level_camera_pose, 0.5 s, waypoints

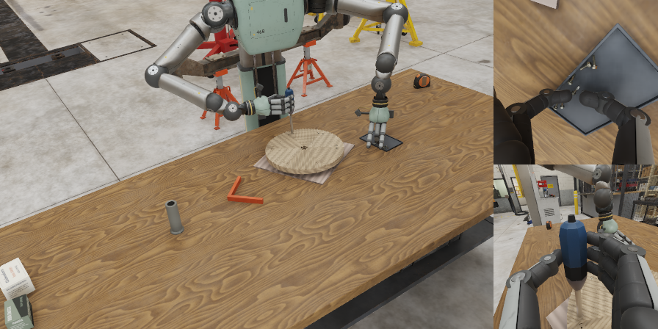R 76 844 1780, 97 1 24, 24 -1 -97, 25, tips 0 -23 145, 23 20 147, 0 19 146, -23 19 146. L 420 1027 1701, -6 98 -21, 35 22 91, 8, tips 0 14 129, 23 -102 129, 0 -12 131, -23 -102 129. Base. Camera 1801, -6 53 84, 99 11 0
R519711695597501524524499403025t500500500i500500500m500500500r500500500 L605757675494598479535522591008t500500500i500500500m500500500r500500500 B500500500

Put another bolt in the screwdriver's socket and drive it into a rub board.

R519712695597502523523499403011t500531486i500484494m500481493r500481493 L605759675494598479535522591007t500501501
